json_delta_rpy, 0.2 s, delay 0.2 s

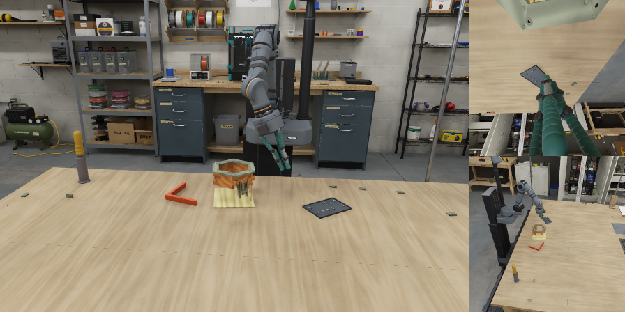R 478 63 142, 7 40 -91, -74 -59 -32, 12. Base. Camera 1677 -6 595, -94 -9 -33, -10 100 0

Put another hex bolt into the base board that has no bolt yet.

{"arm": {"position": {"x": 4.6, "y": 27.9, "z": -18.6}, "rotation": {"roll": -6.2, "pitch": 0.7, "yaw": 11.9}}}
